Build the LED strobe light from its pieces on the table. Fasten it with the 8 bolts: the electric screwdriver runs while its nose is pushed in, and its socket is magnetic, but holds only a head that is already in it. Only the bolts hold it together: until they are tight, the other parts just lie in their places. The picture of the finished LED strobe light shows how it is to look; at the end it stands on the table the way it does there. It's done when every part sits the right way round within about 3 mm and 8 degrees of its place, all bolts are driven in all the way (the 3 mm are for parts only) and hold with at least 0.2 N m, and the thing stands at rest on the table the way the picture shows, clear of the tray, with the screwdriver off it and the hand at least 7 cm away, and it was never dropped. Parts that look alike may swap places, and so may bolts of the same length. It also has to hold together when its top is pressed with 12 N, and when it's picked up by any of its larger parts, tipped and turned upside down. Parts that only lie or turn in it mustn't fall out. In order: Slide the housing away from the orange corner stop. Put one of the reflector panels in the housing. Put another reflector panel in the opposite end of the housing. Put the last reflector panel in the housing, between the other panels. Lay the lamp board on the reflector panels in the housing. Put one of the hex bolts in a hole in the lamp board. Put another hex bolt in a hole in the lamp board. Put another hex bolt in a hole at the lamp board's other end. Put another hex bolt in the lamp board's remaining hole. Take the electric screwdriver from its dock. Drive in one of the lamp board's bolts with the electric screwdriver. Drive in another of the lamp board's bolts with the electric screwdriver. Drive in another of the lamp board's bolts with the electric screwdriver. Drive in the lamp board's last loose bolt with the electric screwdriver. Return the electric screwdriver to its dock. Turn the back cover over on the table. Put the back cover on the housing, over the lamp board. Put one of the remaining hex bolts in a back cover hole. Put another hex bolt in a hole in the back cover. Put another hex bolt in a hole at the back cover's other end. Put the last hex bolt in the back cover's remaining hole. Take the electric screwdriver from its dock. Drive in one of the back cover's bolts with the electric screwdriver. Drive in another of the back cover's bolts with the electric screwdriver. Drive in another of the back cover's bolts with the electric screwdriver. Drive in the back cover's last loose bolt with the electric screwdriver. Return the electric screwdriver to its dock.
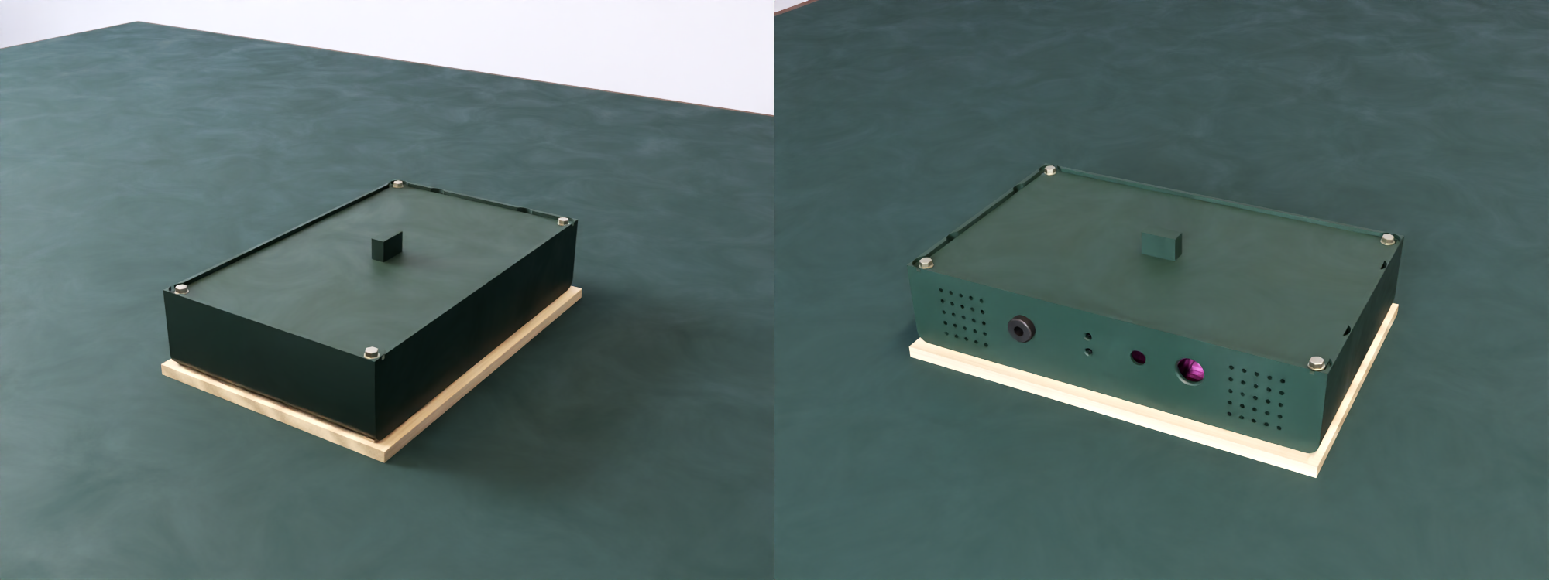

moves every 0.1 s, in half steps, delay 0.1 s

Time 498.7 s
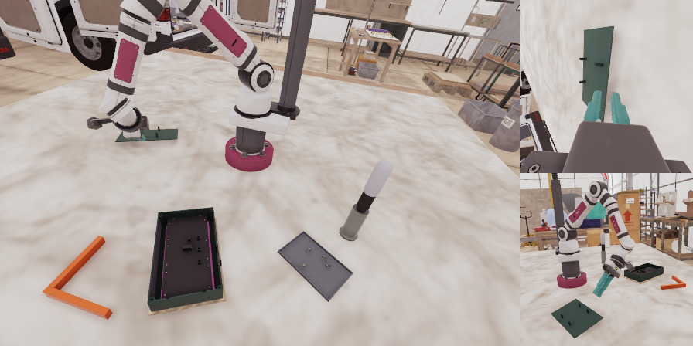C539 R413609423482570569519571433014

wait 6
R500504502502500500500
R499510504508500502500
R498518510516500502500
R497524516526502504500
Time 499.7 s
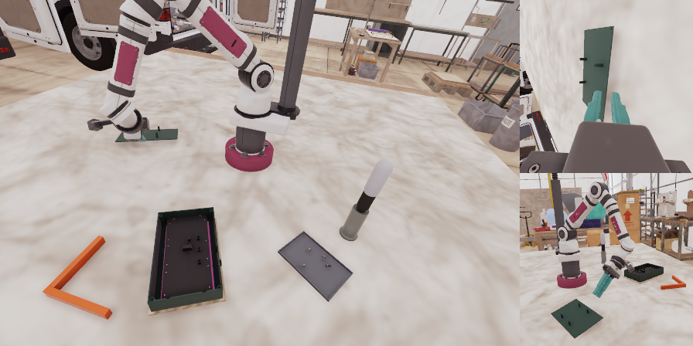C539 R413610423481567572519574435014

R496528520536502506500
R498528520539500511500
R498524520534498512500
R498518520526498512500
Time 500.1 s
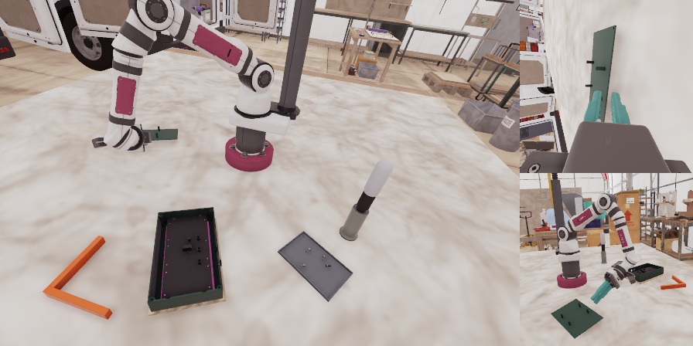C539 R412615427480550584515587452014

R497514522517498508500
R497512524
R495512523502500500500
R493510523
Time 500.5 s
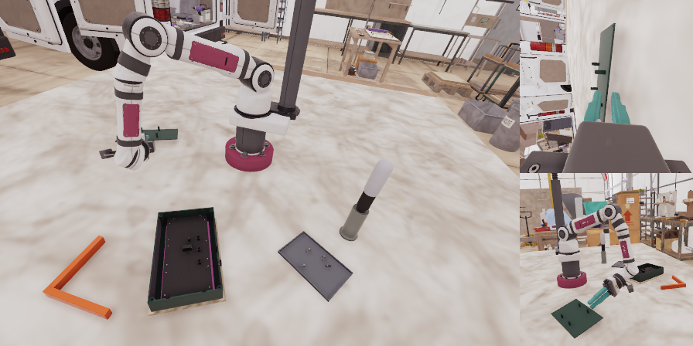C539 R411619431477537590511593464014

R494508517
R495504511
R498502508
R499502504
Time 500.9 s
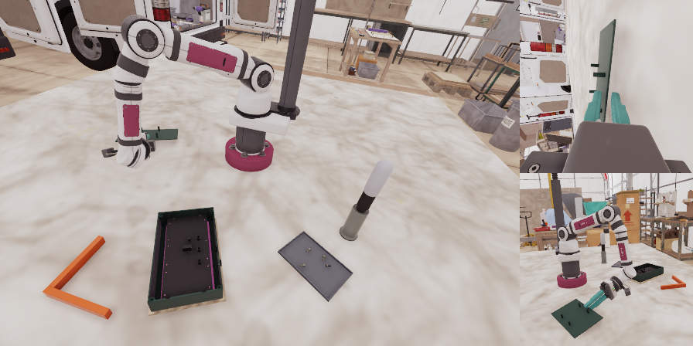C539 R410620435477537590510593465014

hold
hold
R500500500500500502486
hold
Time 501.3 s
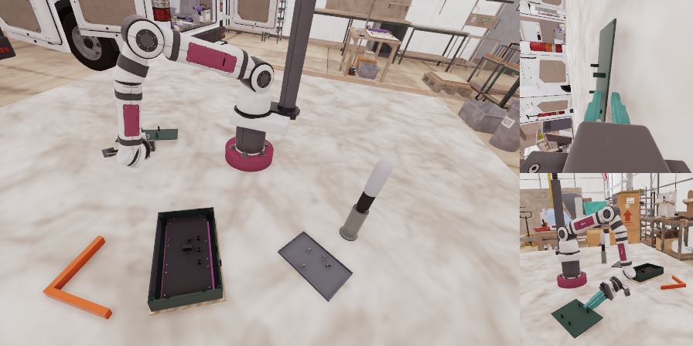C539 R410621435477537590510593464014

hold
hold
hold
hold
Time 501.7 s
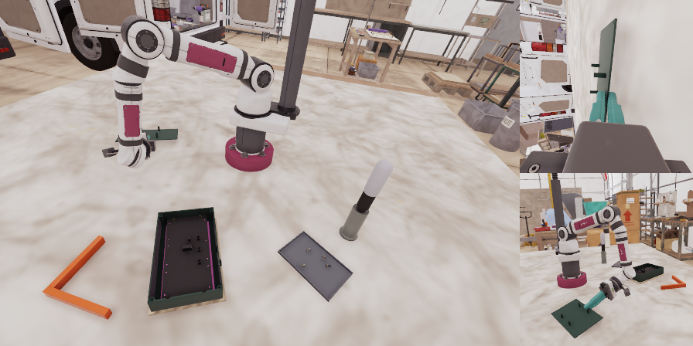C539 R410620436477536590510593465004

R500502498498500500500
hold
hold
hold
R500498498
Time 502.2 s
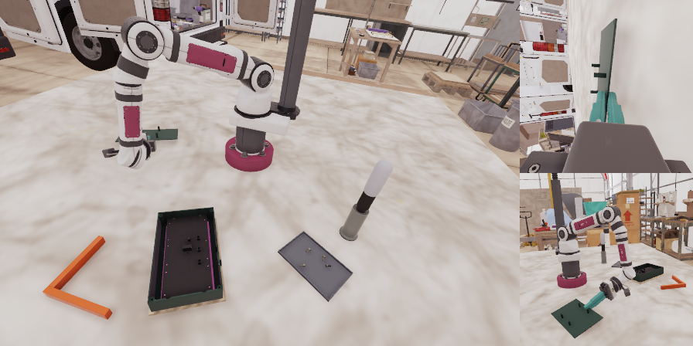C539 R410620436477535591510593466004

R500486500
R500468500496500501500
R500446500494504509500
R498428498493508521500
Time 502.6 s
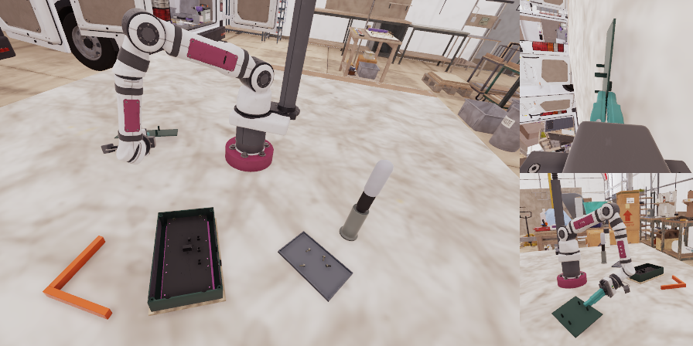C539 R410616436476537590509593465002

R500414498489516539500
R502414498487526557500
R504422501484532572500
R504434501482536582500
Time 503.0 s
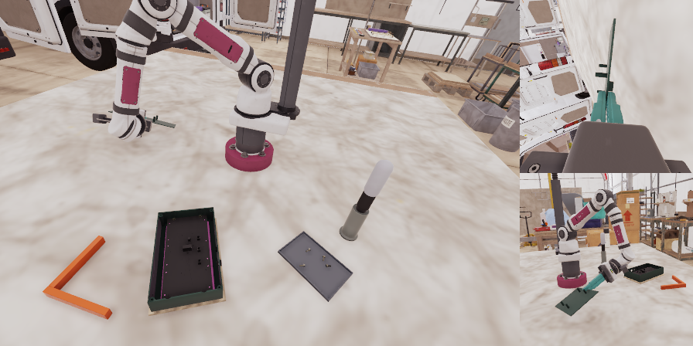C539 R410599435476538589475587456002

R502448500479538585500
R500460502479538585500
R500470502481538586500
R500478502481538588500
